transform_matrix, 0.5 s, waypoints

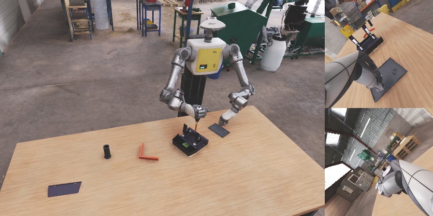R 736 -280 1113, 17 99 1, 99 -17 3, 0, tips 22 61 116, 21 38 76, 6 37 76, -10 33 70. L 578 -32 808, -3 -1 -100, -22 97 0, 0, tips 18 -43 122, 19 -59 123, 7 -49 69, -11 -47 60. Base. Camera 1684 -879 1892, -78 24 -58, 27 96 4
right matrix: -0.028 0.985 0.170 0.736 -0.009 -0.170 0.985 -0.280 1.000 0.026 0.014 1.113; gripper: 0.000; thumb: 0.022 0.061 0.116; index: 0.021 0.038 0.076; middle: 0.006 0.037 0.076; ring: -0.010 0.033 0.070
left matrix: -0.974 -0.223 -0.031 0.578 -0.222 0.975 -0.012 -0.032 0.033 -0.005 -0.999 0.808; gripper: 0.000; thumb: 0.018 -0.043 0.122; index: 0.019 -0.059 0.123; middle: 0.007 -0.049 0.069; ring: -0.011 -0.047 0.060
base: 0.000 0.000 0.000

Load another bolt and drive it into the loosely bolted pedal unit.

right matrix: -0.026 0.985 0.171 0.736 -0.002 -0.171 0.985 -0.280 1.000 0.026 0.006 1.114; thumb: 0.023 0.069 0.112; index: 0.021 0.047 0.061; middle: 0.007 0.046 0.063; ring: -0.011 0.044 0.059
left matrix: -0.832 -0.555 -0.010 0.574 -0.555 0.832 -0.007 -0.035 0.012 0.000 -1.000 0.806; thumb: 0.020 -0.049 0.120; index: 0.020 -0.054 0.121; middle: 0.007 -0.048 0.068
